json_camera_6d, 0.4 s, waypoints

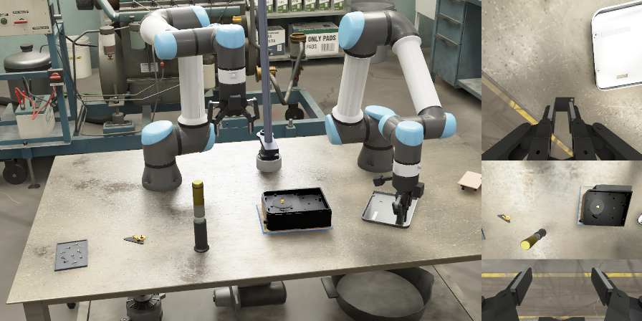R -20 -85 1739, 3 91 42, 99 -8 11, 85. L 490 168 1848, 3 91 42, 56 -37 75, 18. Camera 1045, -3 -90 -43
{"right": {"position": [-0.020, -0.085, 1.739], "rotation": [-0.135, -0.415, 0.900, 0.990, -0.082, 0.111], "gripper": 0.085}, "left": {"position": [0.490, 0.168, 1.848], "rotation": [-0.831, -0.212, 0.514, 0.555, -0.368, 0.746], "gripper": 0.018}}

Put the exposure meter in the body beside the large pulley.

{"right": {"position": [-0.020, -0.085, 1.739], "rotation": [-0.135, -0.415, 0.900, 0.990, -0.083, 0.111], "gripper": 0.085}, "left": {"position": [0.436, 0.154, 1.858], "rotation": [-0.389, -0.382, 0.839, 0.921, -0.183, 0.344], "gripper": 0.009}}
